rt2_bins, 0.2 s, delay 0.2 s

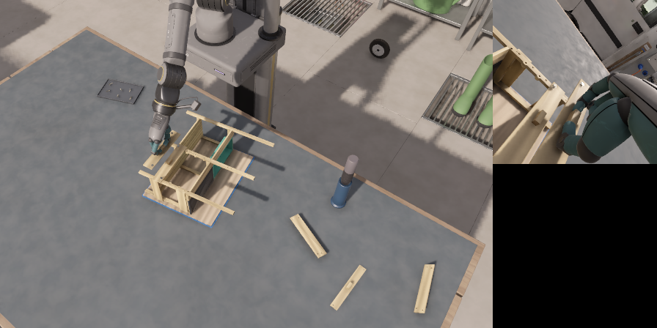R 560 213 168, 1 -1 -100, 99 16 1, 5, tips 15 27 91, 15 53 92, 5 38 53. Base. Camera 1033 854 1138, -48 -35 -81, -60 80 1

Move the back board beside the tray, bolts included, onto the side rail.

0 126 140 123 128 130 128 255 128 128 128 128 127 127 128 128 128 128 128 128
